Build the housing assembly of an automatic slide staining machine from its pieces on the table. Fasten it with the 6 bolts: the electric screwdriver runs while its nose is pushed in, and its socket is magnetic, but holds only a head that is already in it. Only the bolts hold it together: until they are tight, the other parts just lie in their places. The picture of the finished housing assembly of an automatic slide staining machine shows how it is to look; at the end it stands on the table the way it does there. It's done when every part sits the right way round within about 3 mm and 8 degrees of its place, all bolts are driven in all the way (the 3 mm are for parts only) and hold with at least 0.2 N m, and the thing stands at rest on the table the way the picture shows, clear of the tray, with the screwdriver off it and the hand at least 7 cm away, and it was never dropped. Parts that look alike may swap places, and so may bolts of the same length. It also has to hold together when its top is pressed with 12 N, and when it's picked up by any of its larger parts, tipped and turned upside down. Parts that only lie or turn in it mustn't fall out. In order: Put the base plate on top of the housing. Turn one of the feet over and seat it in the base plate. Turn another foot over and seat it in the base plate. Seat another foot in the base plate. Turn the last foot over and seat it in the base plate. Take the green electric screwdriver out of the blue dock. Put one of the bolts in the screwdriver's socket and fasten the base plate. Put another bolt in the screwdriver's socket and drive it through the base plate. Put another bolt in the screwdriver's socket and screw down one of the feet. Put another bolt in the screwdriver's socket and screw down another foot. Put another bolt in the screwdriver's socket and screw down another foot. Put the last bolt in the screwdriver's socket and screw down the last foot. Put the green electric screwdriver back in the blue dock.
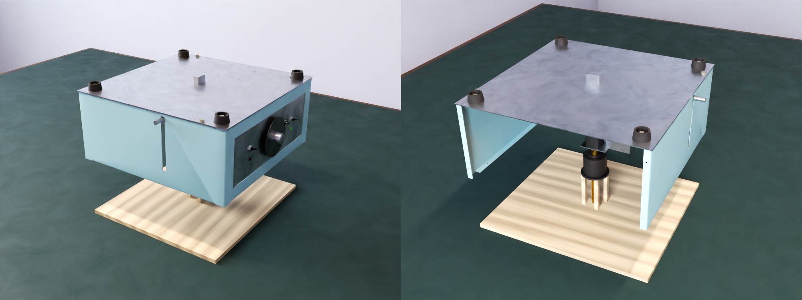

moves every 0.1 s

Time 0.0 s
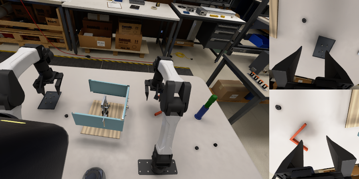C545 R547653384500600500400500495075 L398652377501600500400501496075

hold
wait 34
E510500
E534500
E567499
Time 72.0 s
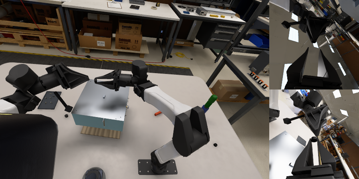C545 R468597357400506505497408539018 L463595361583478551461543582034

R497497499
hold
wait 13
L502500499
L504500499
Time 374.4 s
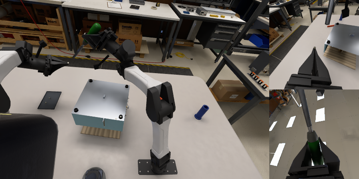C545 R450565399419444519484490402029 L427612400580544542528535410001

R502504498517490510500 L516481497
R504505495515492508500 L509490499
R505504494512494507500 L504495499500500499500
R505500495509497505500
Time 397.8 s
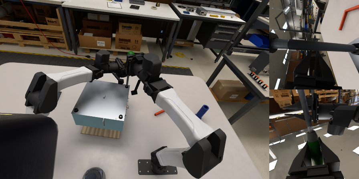C545 R501594393454505588412506453029 L516620408588517545478598504014

R499491504
hold
hold
hold
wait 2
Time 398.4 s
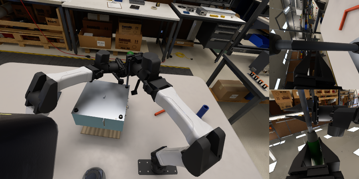C545 R501595393453507588412506453029 L516620408588517545478598504014

hold
hold
hold
hold
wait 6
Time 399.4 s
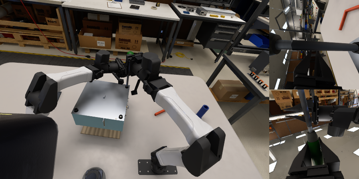C545 R501595393453507588412506453029 L516620408588517545478598504014

hold
hold
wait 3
R499488503
hold
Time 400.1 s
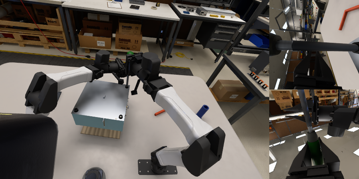C545 R501595394453506588412506453029 L516620408588517545478598504014

R499489503
hold
R499489502
R499488501505500501500
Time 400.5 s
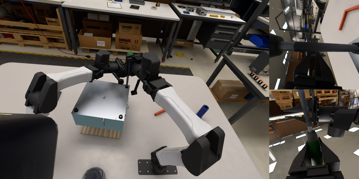C545 R501596394453507588412506453029 L516620408588517545478598504014

hold
R501489502505500500500
R500489502505500501500
R499490501504501503500
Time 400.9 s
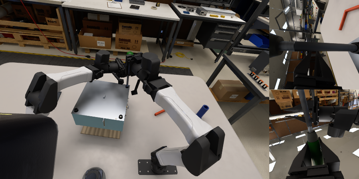C545 R501596394453507588412508453029 L516620408588517545478598504014

R499489501504501504500
R499490501503501504500
hold
R500490501504500502500
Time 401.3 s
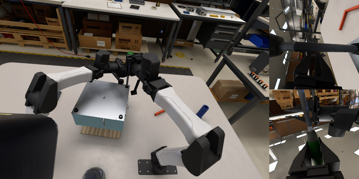C545 R501596394454506589411506454029 L516620408588517545478598504014

R500491502505499500500
R500491502505499499500
R499491501504500501500
R499492500503500503500
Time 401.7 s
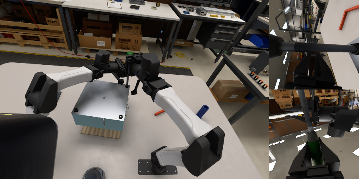C545 R501596394454505588412507453029 L516620408588517545478598504014

hold
R498493500502500504500
R499492501502500503500
R500491501503500502500
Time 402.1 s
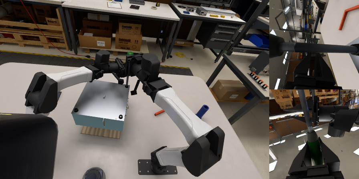C545 R501596394454505589412506454029 L516620408588517545478598504014

R499490501504500501500
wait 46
R500491501 L500500501
R500498501501500500500 L495499501502500502500
R500508500496500499500 L488497501503500504500
R501519499492500497500 L474494500506501507500
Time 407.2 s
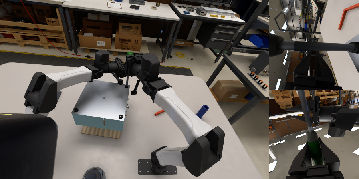C545 R501596394454506589412506454029 L514620409587519545476597506014

R503531497488500495500 L460492499509502511500
R504542493484500493500 L449492497512503514500
R505551489481500491500 L444493494513504516500
R505553488480500490500 L443496491513505516500
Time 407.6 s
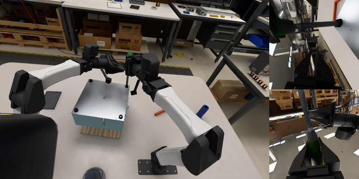C545 R501597394454508588412506453029 L499617408585526546463591518014

L443497490513505517500
R507550489 L444500490512505517500
L446504489512505517500
R505549489 L449508489512506517500
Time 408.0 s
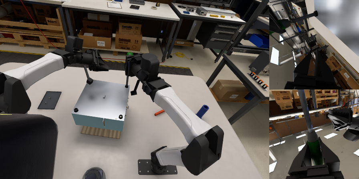C545 R501598394454509588412506453029 L476617403580539546444574536014

R505550489 L450510489512506517500
L452512489511507517500
L454514489511507517500
L456515490510508517500
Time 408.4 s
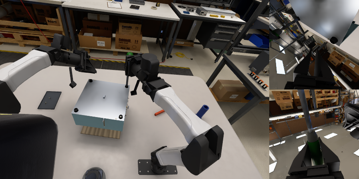C545 R501598394454509588412506453029 L458621398574550546432554550014

L458516491510508517500
R506549488 L460518493509508517500
L461519493508508518500
L462520494508509518500
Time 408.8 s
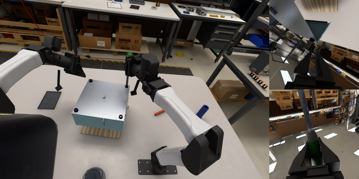C545 R501599394454509588412506453029 L445627395567559545429534561014

L463521496507510518500
L464522497506511518500
L465521498505511518500
R506550488 L465522498505512517500
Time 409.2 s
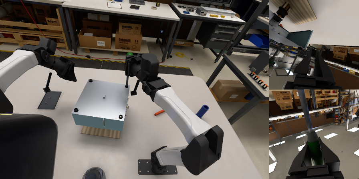C545 R501599394454509588412506453029 L429636393556572541433510574014

L467522498504512517500
L468523499503513517500
L469522500502513517500
L469522501501514517500
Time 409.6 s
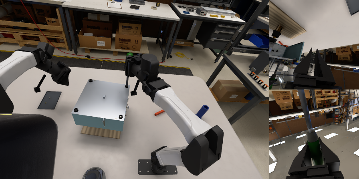C545 R501599394454509588412506453029 L417644392545582536446493584014

L469521502500514517500
L471521502500515516500
R507549489 L472521503499515516500
L474521503498516515500
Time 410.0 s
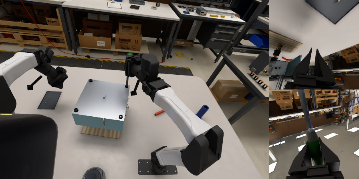C545 R501599394454509588412506453029 L406652393533590528465484592014

L475522503498516515500
L475522503497516514500
L476522503496516514500
R506549488 L477523503495516514500
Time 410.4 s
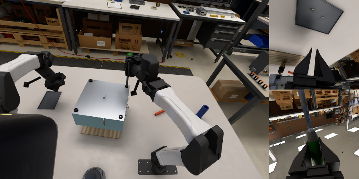C545 R501599394454509588412506453029 L398659393522596519485484598014

L479522503495516513500
R507549489 L480522503495517512500
L481522502494517512500
R506549488 L482522502494517511500
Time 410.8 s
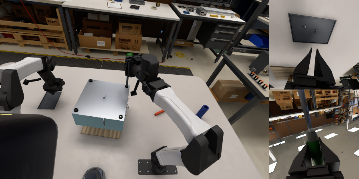C545 R501599394454509588412506453029 L390668394507599507511492599014

L482520503493516510500
R506549488 L485516502494513508500
L490512502496509506500
L495507501498506504500
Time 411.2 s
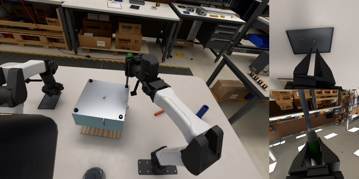C545 R501599394454509588412506453029 L385674394498600500528501596014

R506548488
R505539491484500493500 L498501500
R503526494489501495500
R501515496494500497500
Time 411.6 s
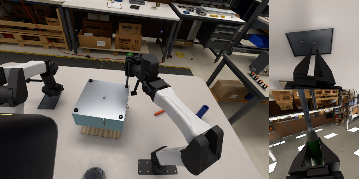C545 R501598394454508588412506453029 L384675395495600499531503595014

R501504500498500499500
R500501500499500500500
R499501500499500500500
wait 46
R500500500500500501500 L499501500
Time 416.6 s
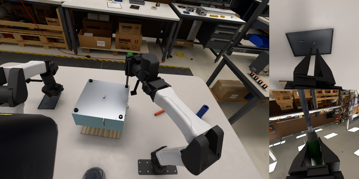C545 R501597394454507588412506453029 L384675395496600499531503595014

R499490501503500502500 L499504500
R498481501506500503500 L498507499500499500500
R499476501506500504500 L496510499500498500500
R499472501 L495512499500498500500
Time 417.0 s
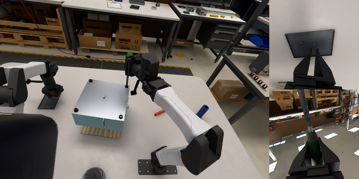C545 R501597394454507589412506454029 L383677394496600498530503595014

R499467500 L497513499
R500467501 L498511499500499501500
R500468501 L499508499
R499468501 L499505500500499500500
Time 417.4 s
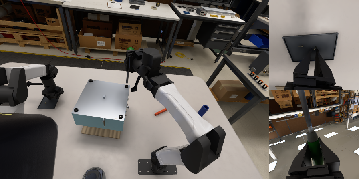C545 R501589394454505589412506454029 L382681394495600498529503596014

R499471501
R499475501
R499480501
hold
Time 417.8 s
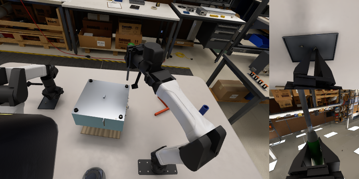C545 R501585394454505589412506454029 L382681394495600498528503596014

hold
L500502500500500500486
hold
hold
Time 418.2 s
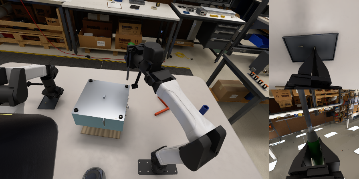C545 R501584394454505589412506454029 L382681394495600498528503596001

hold
hold
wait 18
R497486502505499503500 L500501500
R492486504506498504500 L500498500
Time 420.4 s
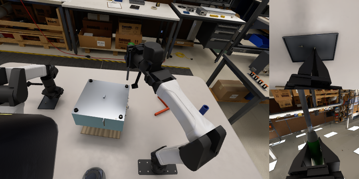C545 R501584394454505588412506453029 L382681394495600498528503596001

R485485507506495507500 L501493500500499499500
R475482511507492510500 L502487500501496498500
R465480513508488512500 L504483499502491496500
R460479514509486514500 L505485498502483493500
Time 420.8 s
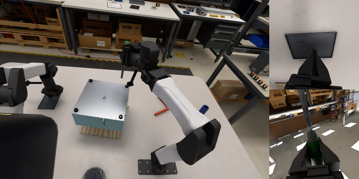C545 R493584397446500584416500446029 L383677394497600499524501597001

R458478513510485515500 L506488496502476490500
R459478511510485515500 L508492496503471489500
R461477509510485514500 L510494495502469488500
R462477508510484514500 L512495495501467488500
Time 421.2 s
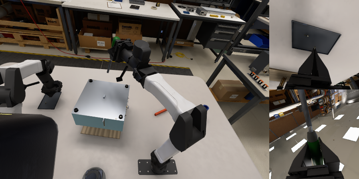C545 R479582401433488574427492432029 L385674393508600504494497600001

R465477507510484514500 L514494495500467487500
R468477505510484514500 L515494495499468487500
R471477502511484514500 L516493496499468486500
R473476499511484514500 L517492497498468486500
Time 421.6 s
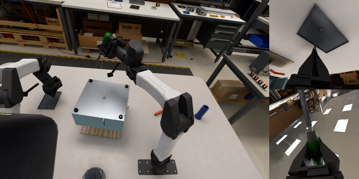C545 R464578404422472555446486417029 L391672391523597511449502586001

R475477497512484514500 L519490497496468486500
R478478496512485514500 L520489498495469485500
R482479495512485513500 L520488499494470484500
R485480494513485512500 L521487500494470484500
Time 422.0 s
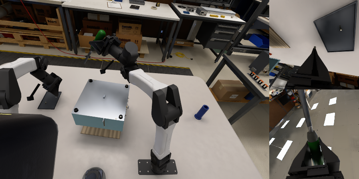C545 R456575403418458539463487408029 L397669390534592518423516562001

R488482492514485512500 L521486501493470484500
R491484490514486512500 L522484502491471483500
R495485489514487512500 L522482503490472482500
R499487489514488511500 L522480504490472482500
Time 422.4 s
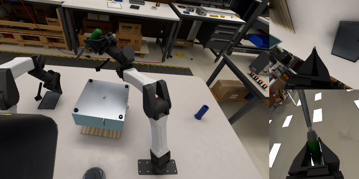C545 R451572401419444516484495401029 L405664391545586525412539527001

R501489489513490510500 L520478504489473482500
R503491490511493508500 L520476505488473481500
R504492492508496506500 L519475505487474480500
L518473505486475480500
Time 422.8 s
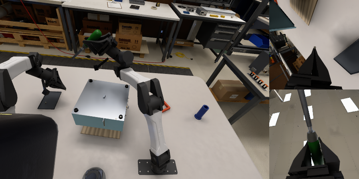C545 R450571398423436498497507400029 L414654393556576532424563485001

R504492497503500504500 L517471505485477479500
L517469506484477479500
L516468506483478479500
L514466506482479479500
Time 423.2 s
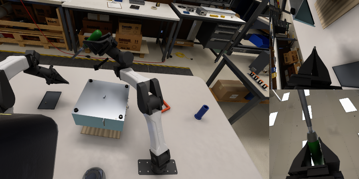C545 R450571398424436496498508400029 L420643395565566537452574453001

L513465506481480478500
L511465506480481478500
L509464506480482478500
L508463505479483478500
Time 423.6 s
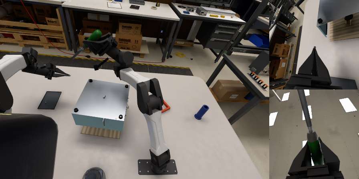C545 R450571398424436496498508400029 L424631398573555540489568428001

L509462505478485478500
L511460504478486479500
L511461503480488482500
L513464501484490486500
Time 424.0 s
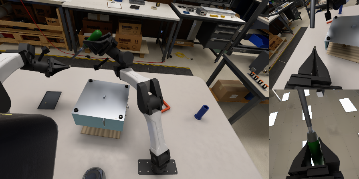C545 R450571398424436496498508400029 L427618399579546541517548414001

L512471499489494491500
L509480499494497495500
L506489499
hold
